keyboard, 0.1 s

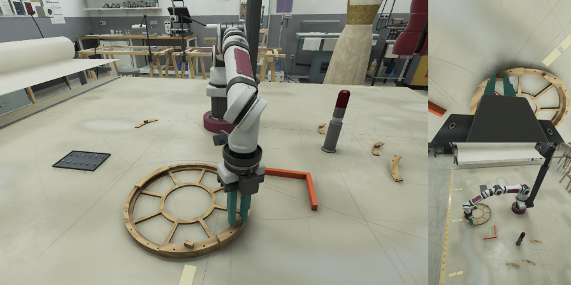R 47 374 333, -1 100 0, -93 -1 -37, 17. Camera 418, 0 49 87, 100 1 0

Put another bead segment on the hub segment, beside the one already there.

> f1 x17
